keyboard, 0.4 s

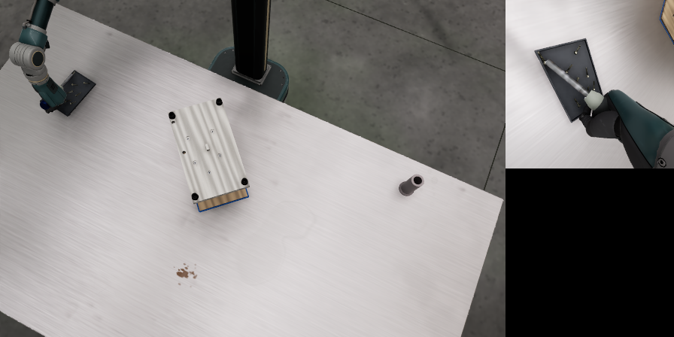R -678 1284 631, -60 77 -21, 80 54 -27, 0, tips 35 64 102, 20 38 68, 6 36 68, -9 32 65, -21 30 62. Base. Camera 1310, 1 95 31, 100 -1 0

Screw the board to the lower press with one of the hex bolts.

> a10 r13 w18 i6 e10
